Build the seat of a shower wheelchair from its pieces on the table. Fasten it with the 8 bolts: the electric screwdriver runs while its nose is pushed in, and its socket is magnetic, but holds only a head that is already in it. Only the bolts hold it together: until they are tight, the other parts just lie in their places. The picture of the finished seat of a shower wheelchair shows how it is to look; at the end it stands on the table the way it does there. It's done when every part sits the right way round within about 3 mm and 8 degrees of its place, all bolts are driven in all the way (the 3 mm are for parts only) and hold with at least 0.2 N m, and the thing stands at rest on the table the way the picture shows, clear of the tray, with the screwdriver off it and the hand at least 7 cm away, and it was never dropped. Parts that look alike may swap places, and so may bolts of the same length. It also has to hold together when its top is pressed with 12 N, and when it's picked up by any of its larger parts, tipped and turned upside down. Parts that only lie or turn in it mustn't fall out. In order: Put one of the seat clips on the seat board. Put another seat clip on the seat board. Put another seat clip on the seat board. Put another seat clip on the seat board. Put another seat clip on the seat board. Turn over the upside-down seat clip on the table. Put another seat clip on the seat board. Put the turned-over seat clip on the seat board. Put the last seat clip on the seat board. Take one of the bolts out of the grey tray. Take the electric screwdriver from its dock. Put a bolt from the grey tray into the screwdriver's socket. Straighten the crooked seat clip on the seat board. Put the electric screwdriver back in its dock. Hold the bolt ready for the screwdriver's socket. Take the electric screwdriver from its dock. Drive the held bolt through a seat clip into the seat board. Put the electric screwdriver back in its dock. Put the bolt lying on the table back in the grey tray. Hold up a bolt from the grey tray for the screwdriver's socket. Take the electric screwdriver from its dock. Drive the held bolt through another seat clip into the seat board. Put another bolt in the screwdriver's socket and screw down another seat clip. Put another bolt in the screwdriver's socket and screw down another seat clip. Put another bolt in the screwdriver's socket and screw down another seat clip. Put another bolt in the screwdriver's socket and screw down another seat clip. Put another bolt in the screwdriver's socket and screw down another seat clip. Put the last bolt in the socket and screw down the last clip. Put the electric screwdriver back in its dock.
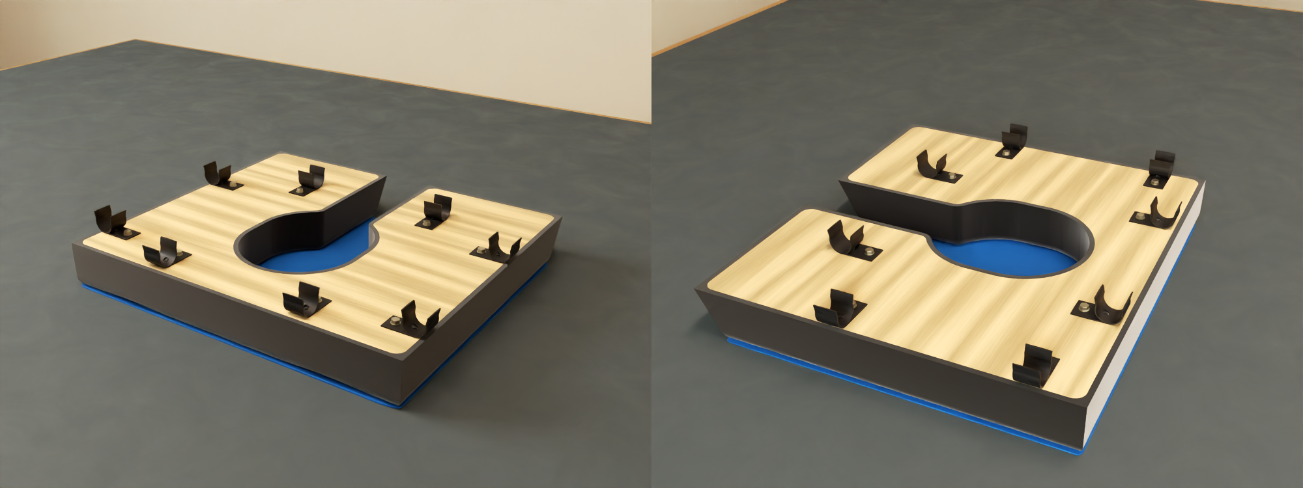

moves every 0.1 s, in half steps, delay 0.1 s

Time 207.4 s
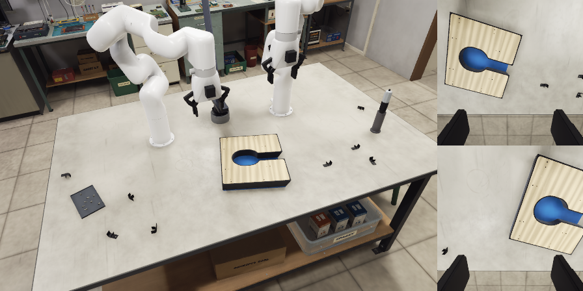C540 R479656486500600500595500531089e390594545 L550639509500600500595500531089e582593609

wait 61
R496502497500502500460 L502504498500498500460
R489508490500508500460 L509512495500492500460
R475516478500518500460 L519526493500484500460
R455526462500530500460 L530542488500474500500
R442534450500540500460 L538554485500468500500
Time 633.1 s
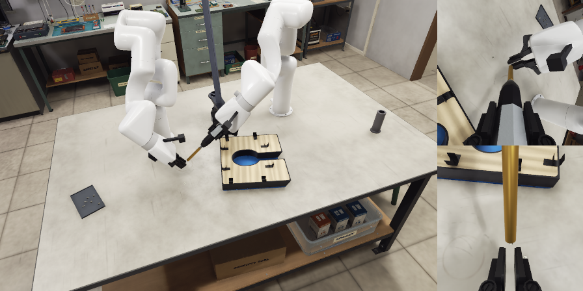C540 R447709474560580508513500401010e423591549 L483676479431572493430436532031e562594574

hold
hold
hold
hold
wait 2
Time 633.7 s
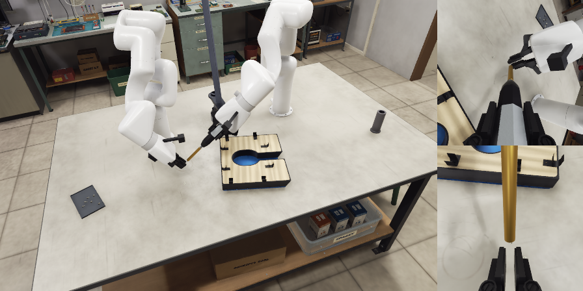C540 R448709474560580508513500401010e423591549 L483676479431572493430436532031e562594574

hold
hold
hold
hold
hold
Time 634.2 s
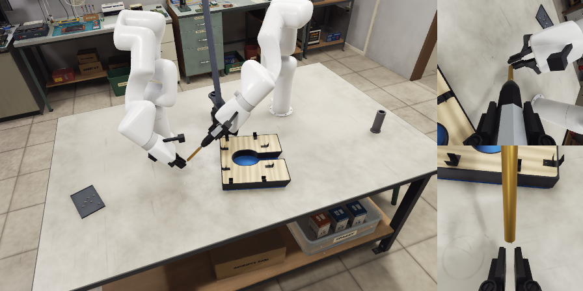C540 R448709474560580508513500401010e423591549 L483676479431572493430436532031e562594574

hold
hold
hold
hold
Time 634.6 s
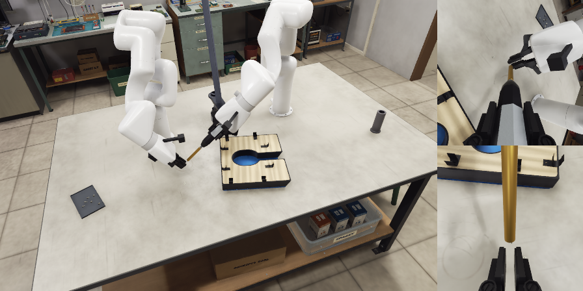C540 R448709474560580508513500401010e423591549 L483676479431572493430436532031e562594574

hold
hold
hold
hold
hold
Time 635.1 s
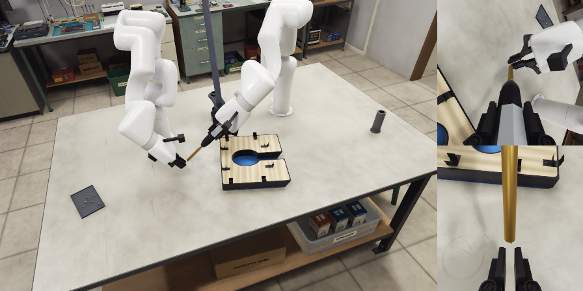C540 R448709474560580508513500401010e423591549 L483676479431572493430436532031e562594574

hold
hold
hold
hold
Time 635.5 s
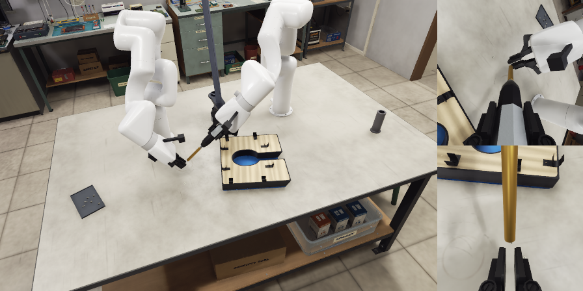C540 R448709474560580508513500401010e423591549 L483676479431572493430436532031e562594574

hold
hold
hold
hold
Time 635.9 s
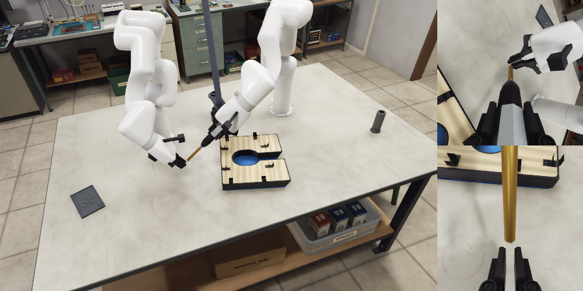C540 R448709474560580508513500401010e423591549 L483676479431572493430436532031e562594574

hold
hold
hold
hold
hold
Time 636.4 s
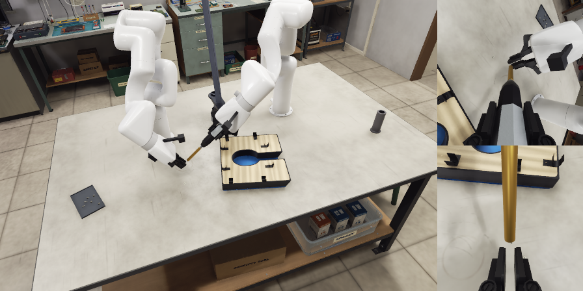C540 R448709474560580508513500401010e423591549 L483676479431572493430436532031e562594574

hold
hold
hold
hold
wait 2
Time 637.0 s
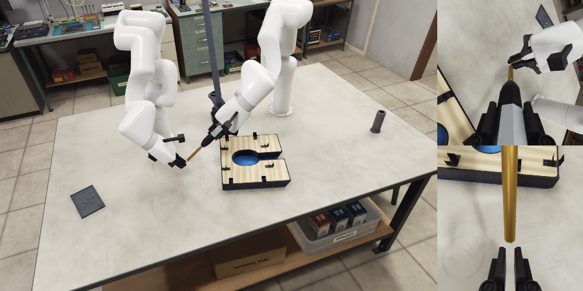C540 R448709474560580508513500401010e423591549 L483676479431572493430436532031e562594574

hold
hold
hold
hold
hold
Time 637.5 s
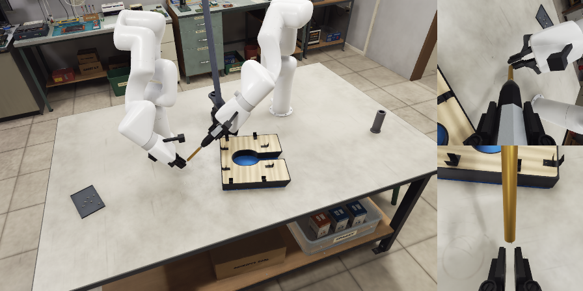C540 R448709474560580508513500401010e423591549 L483676479431572493430436532031e562594574

hold
L498500500
L496502499
L492504501
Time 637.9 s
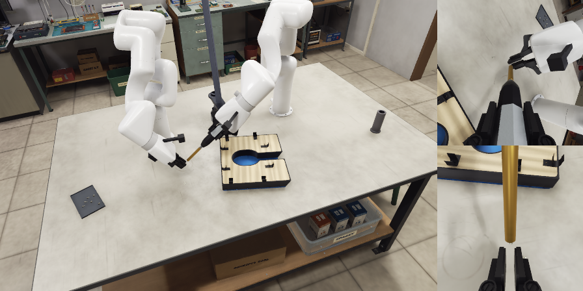C540 R448709474560580508513500401010e423591549 L483676479431572493430436532031e561594574

L492504501
L494504501
L498502500
L496500501
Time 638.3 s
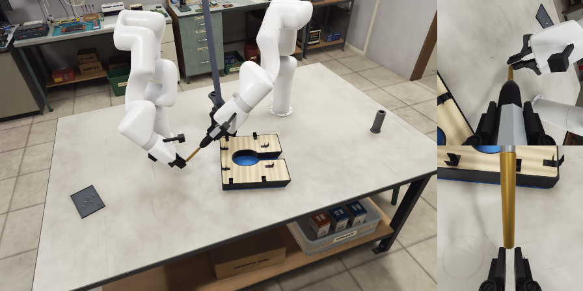C540 R448709474560580508513500401010e423591549 L482677479431572493430436532031e561594573

L496502499
L496502499
hold
hold
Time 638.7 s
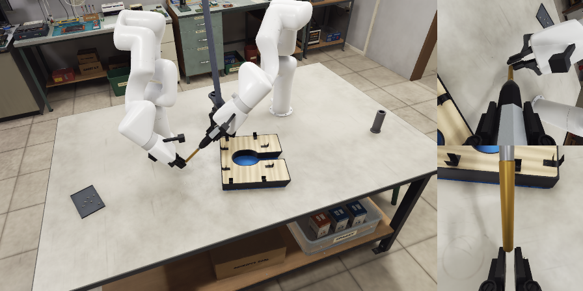C540 R448709474560580508513500401010e423591549 L481678479431572493430436532031e561595573

hold
hold
hold
hold
hold
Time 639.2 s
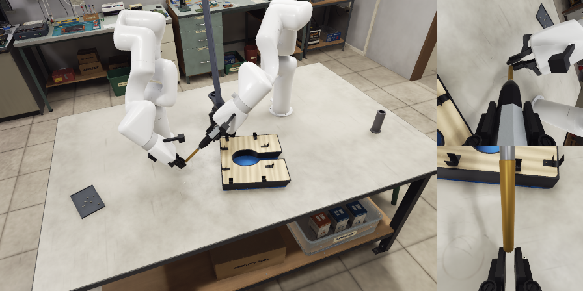C540 R448709474560580508513500401010e423591549 L481678479431572493430436532031e561595573

hold
hold
hold
hold
hold
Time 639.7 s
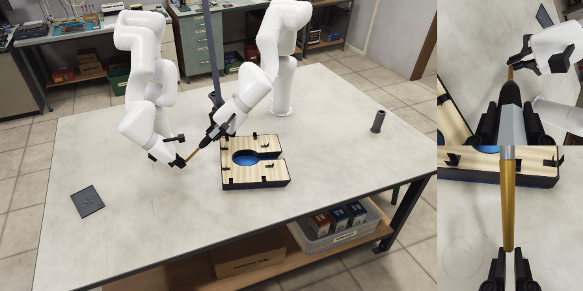C540 R448709474560580508513500401010e423591549 L481678479431572493430436532031e561595573

hold
hold
hold
hold
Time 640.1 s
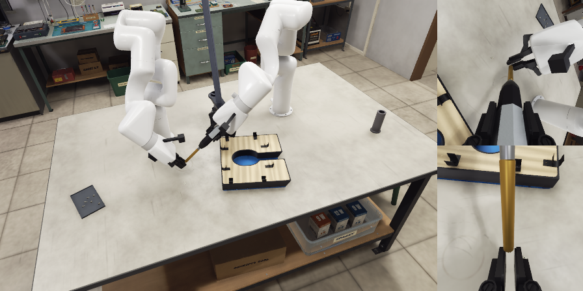C540 R448709474560580508513500401010e423591549 L481678479431572493430436532031e561595573

hold
hold
hold
hold
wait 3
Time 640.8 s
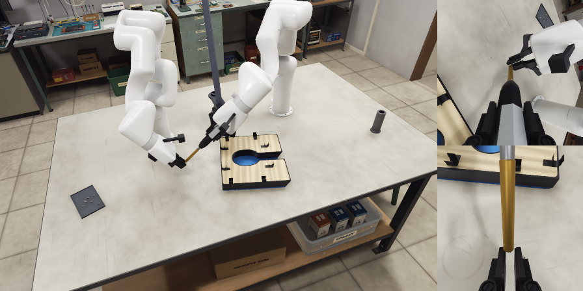C540 R448709474560580508513500401010e423591549 L481678479431572493430436532031e561595573

hold
hold
hold
hold
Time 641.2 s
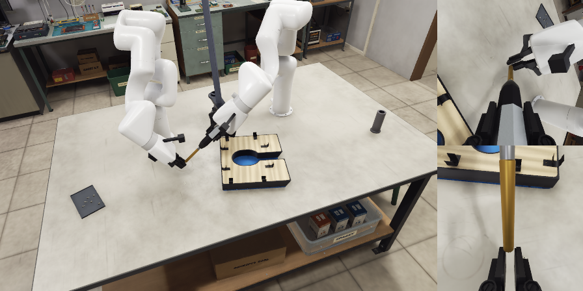C540 R448709474560580508513500401010e423591549 L481678479431572493430436532031e561595573

hold
hold
hold
hold
hold
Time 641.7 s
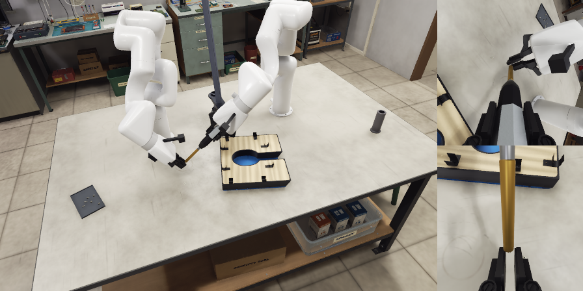C540 R448709474560580508513500401010e423591549 L481678479431572493430436532031e561595573

hold
hold
hold
hold
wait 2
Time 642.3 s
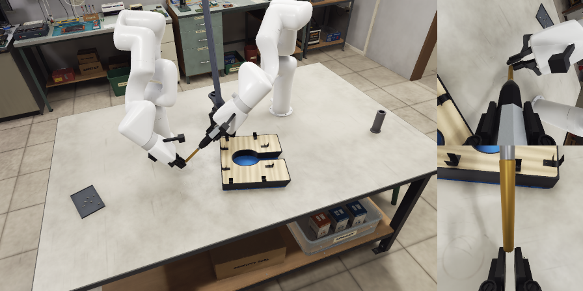C540 R448709474560580508513500401010e423591549 L481678479431572493430436532031e561595573

hold
hold
hold
hold
hold
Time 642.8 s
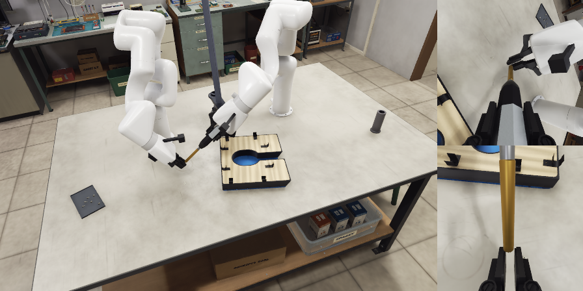C540 R448709474560580508513500401010e423591549 L481678479431572493430436532031e561595573

hold
hold
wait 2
R500500500500500500490
hold
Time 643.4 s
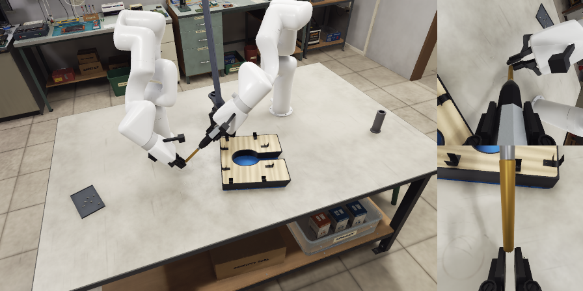C540 R448709474560580508513500401010e423591549 L481678479431572493430436532031e561595573

hold
L500500500
hold
L500500502
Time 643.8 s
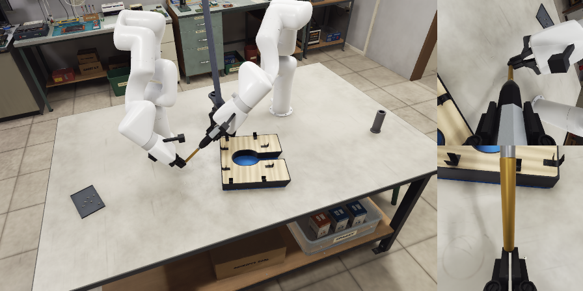C540 R447709474559580508513500401003e423591549 L481677479431572493430436532030e561595573

hold
hold
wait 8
L500500500
L502498500
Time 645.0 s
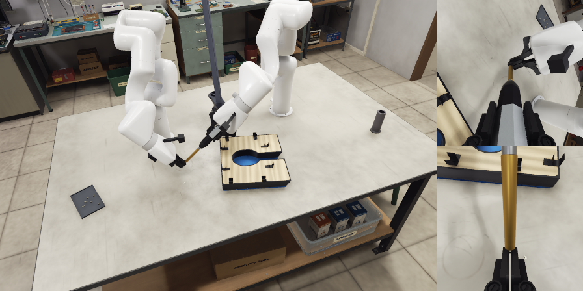C540 R447709474559580508513500401002e423591549 L481677479431572492430436532030e561594573

L502496500
L504494501
L504494501
L506492499
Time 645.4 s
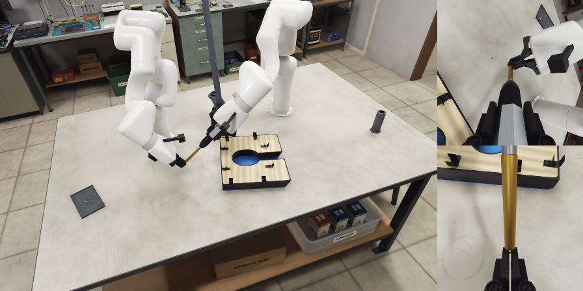C540 R448709474560580508513500401002e423591549 L482677479431572492430436532030e561594574

L508492499
L508490499
L506494499
L504494501
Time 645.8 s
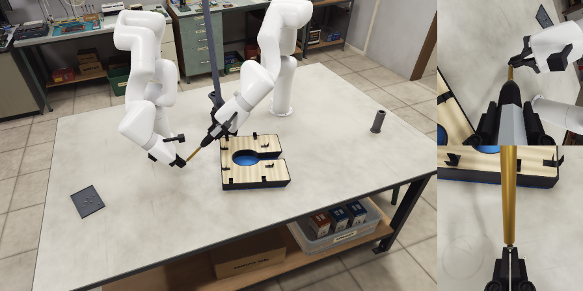C540 R448709474560580508513500401002e423591549 L483676479431572493430436532030e561594574

L504494501
L504494499
L504494501
L504494501
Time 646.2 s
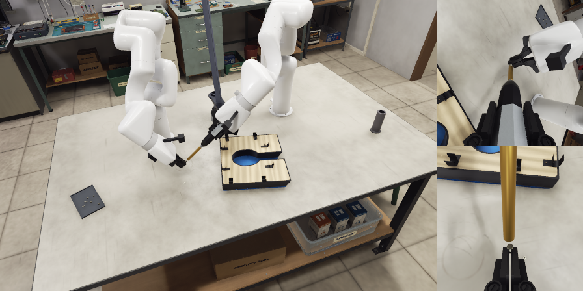C540 R448709474560580508513500401002e423591549 L484675479431572493430436532030e562594575

L506494501
L506496501
L506494499
hold
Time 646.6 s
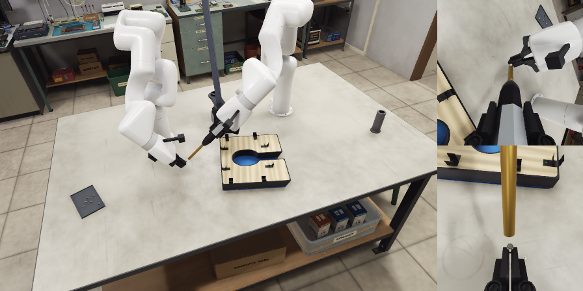C540 R448709474560580508513500401002e423591549 L485674479431572493430436532030e562594576

hold
L500498500
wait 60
L504496501
L512488504
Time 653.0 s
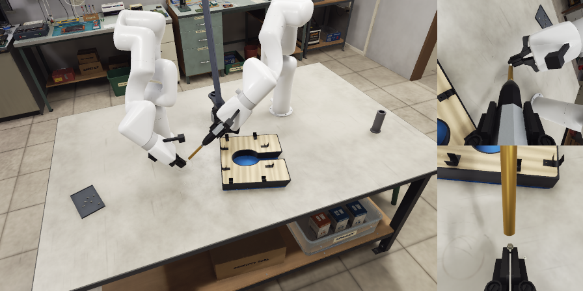C540 R448709474560580508513500401002e423591549 L485674479431572493430436532030e562594576

L520478503
L528470500
L538466501
L550458505
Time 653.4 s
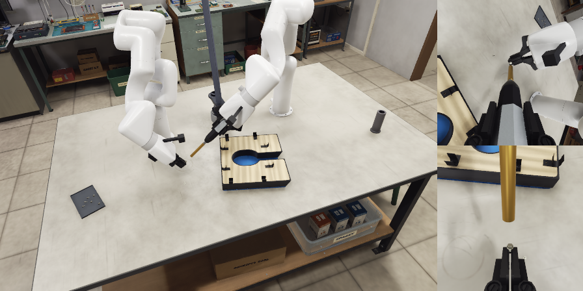C540 R448709474560580508513500401002e423591549 L490669480431572493430436532030e564592580

L559456514500498498500
L575458524501496492500
L590464532503494490500
L600468536503494490500
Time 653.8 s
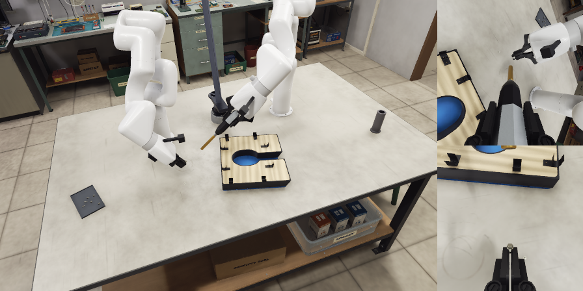C540 R448709474560580508513500401002e423591549 L505661484434575491426439529030e568591591

L604474536504494488500
L604478536504494486500
L602482536504494486500
L602488536504494488500
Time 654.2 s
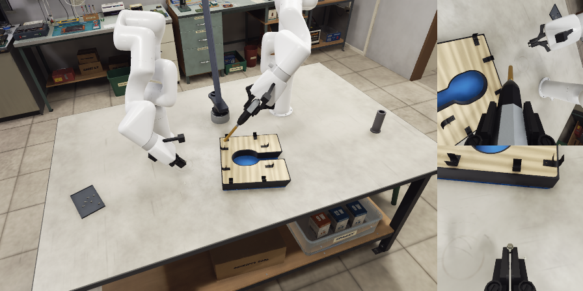C540 R448709474560580508513500401002e423591549 L526656492442581490420445525030e571591603

L604490534504494488500
L606492535506494487500
L608494535506494487500
L608496537504494486500e506506531
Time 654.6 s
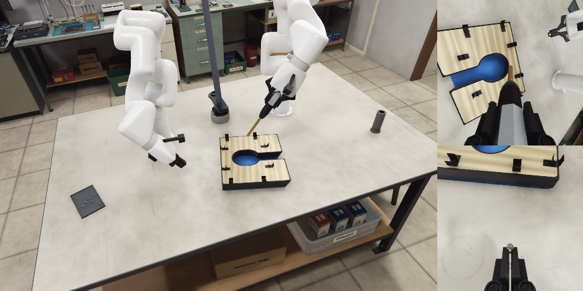C540 R448709474560580508513500401002e423591549 L545655498448585489415451520030e572592611

L610496537504494486500
L604496534504496486500
L607498533506494487500
L611500533506494489500
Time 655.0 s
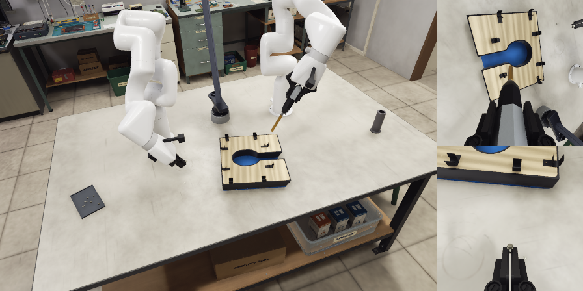C540 R448709474560580508513500401002e423591549 L566654505457590489410459516030e572594616

L613502533504494488500
L613502531504494486500
L613500531504494486500
L608498535506496487500
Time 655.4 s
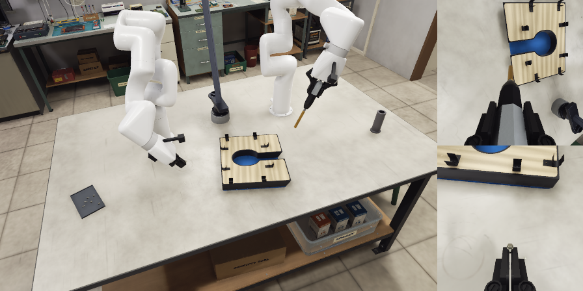C540 R448709474560580508513500401002e423591549 L589655512465593490406466510030e571594617

L602498538506496487500
L600498538504496486500
L604500538504494488500
L608498539504494488500
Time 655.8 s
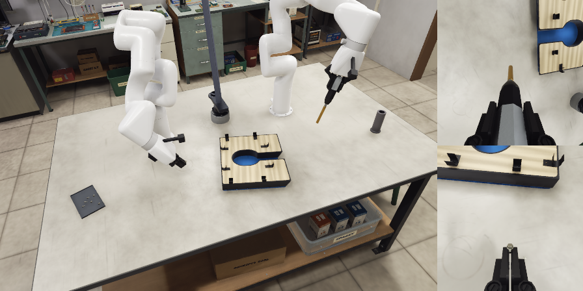C540 R448709474560580508513500401002e423591549 L610655520474596492404474507030e571593615

L606498539506496487500
L606498537506496487500
L606498535506496487500
L604500534506494487500
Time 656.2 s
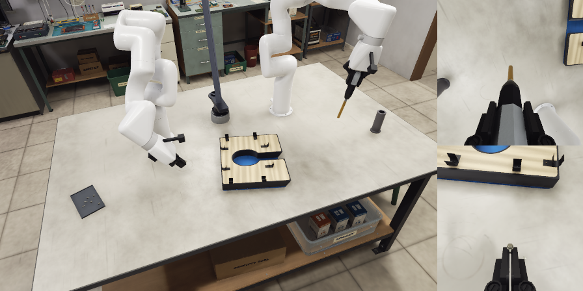C540 R448709474560580508513500401002e423591549 L635655528483598495401483502030e573592609

L605500532504496486500
L603502530504496486500
L605504532506496487500
L604504536506496487500
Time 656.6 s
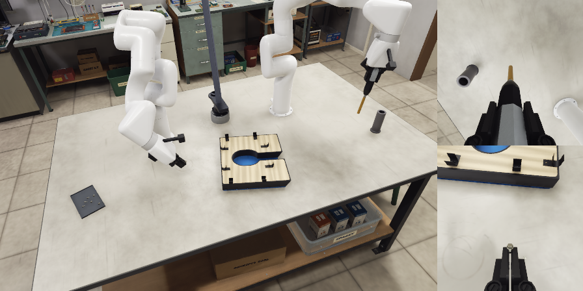C540 R448709474560580508513500401002e423591549 L657655535493600498400493498030e576591601

L596508537506496489500
L592516535504496488500
L571530524503498492500
L539548513503498494500
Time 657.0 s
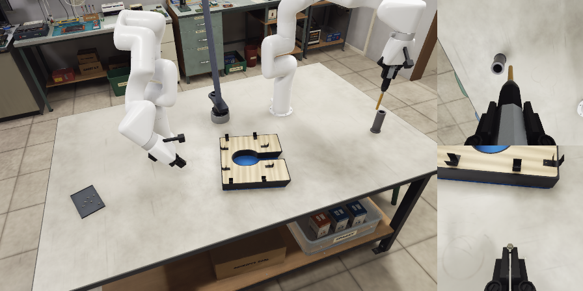C540 R448709474560580508513500401002e423591549 L673658541499600501400499496030e581591591

L512564504
L498568500
L496564499
L496554499
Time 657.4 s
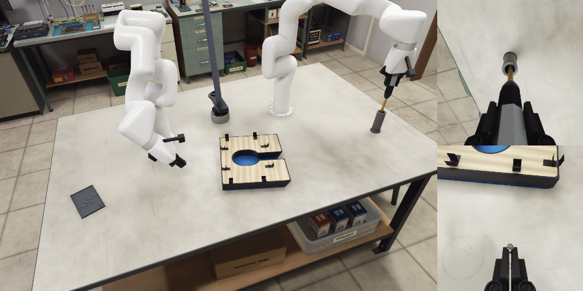C540 R448709474560580508513500401002e423591549 L676670542501600502400501495030e582592589

L498544500
L500536500
L500534502
L499534504
